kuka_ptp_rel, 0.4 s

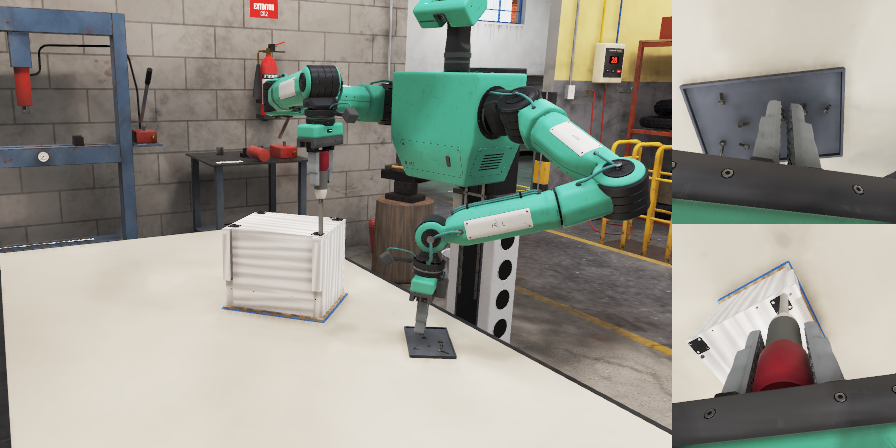R joints 93 1 -83 75 -88 97 -35, 591 115 333, -1 1 -100, 95 32 -1, 36. L joints 53 64 -81 112 65 -69 -4, 476 331 32, 5 -5 -100, -82 -58 -1, 7. Torso joints 669. Base. Camera 1371 1210 559, -58 -78 -24, -80 60 2

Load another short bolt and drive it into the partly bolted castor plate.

R: PTP_REL {A1 -0.08, A2 0.01, A3 -0.06, A4 0.00, A5 -0.06, A6 -0.07, A7 -0.02}
R: GRIP(26.7)
L: PTP_REL {A1 -0.44, A2 -0.43, A3 -0.73, A4 -0.92, A5 -0.62, A6 1.09, A7 1.88}
L: GRIP(8.5)
